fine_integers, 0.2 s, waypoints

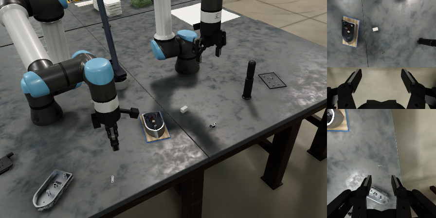R 617 -244 204, -1 0 -100, 97 -24 -1, 46. L 516 221 336, 0 0 -100, 0 100 0, 85. Camera 1306 -400 865, -70 36 -62, 49 87 -5
61741,-24375,20423,-24693,-19385,101,4627,51596,22089,33617,11,-31403,66,8540

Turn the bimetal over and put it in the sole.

61179,-24831,18623,-22055,-22353,105,3929,51601,22080,33621,8,-31402,57,8540
